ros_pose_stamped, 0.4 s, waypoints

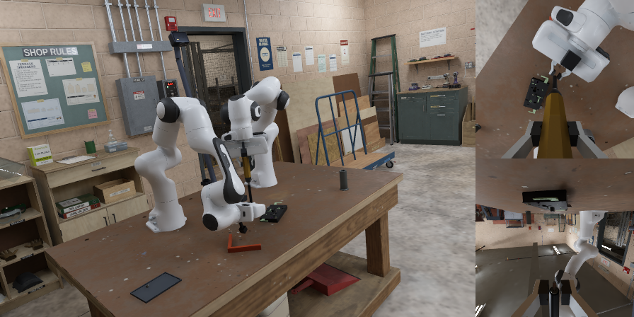R 476 -194 127, -22 97 -12, -97 -23 0, 13. L 474 -185 310, 0 1 -100, -70 -71 0, 28. Camera 1510 -1163 643, -73 66 -21, 69 72 -13
right_pose: {position: {x: 0.4759, y: -0.1938, z: 0.1268}, orientation: {x: -0.587, y: 0.467, z: 0.518, w: 0.411}}
right_gripper: {position: 0.0134}
left_pose: {position: {x: 0.4744, y: -0.1847, z: 0.3102}, orientation: {x: -0.925, y: 0.381, z: 0.002, w: 0.003}}
left_gripper: {position: 0.0279}

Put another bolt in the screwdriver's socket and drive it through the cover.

right_pose: {position: {x: 0.4819, y: -0.2410, z: 0.1244}, orientation: {x: -0.629, y: 0.440, z: 0.477, w: 0.429}}
left_pose: {position: {x: 0.4730, y: -0.1781, z: 0.3112}, orientation: {x: -0.925, y: 0.381, z: 0.002, w: 0.003}}
left_gripper: {position: 0.0001}
